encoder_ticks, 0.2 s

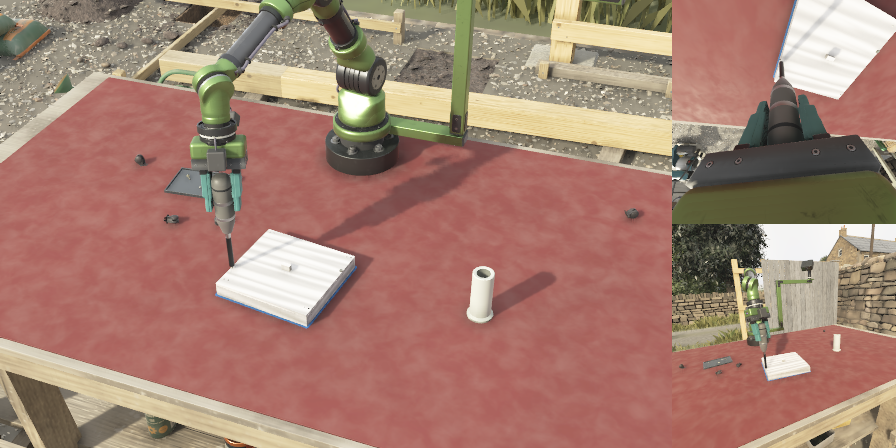R joints 11 28 -1 81 -11 71 -58, 504 -83 183, 19 8 -98, -37 93 0, 40. Camera 1655 613 1116, -74 -31 -60, -37 93 -2
2179,2372,2036,2975,1919,2859,1393,40

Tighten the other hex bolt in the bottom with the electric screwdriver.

2182,2370,2038,2975,1926,2857,1390,30
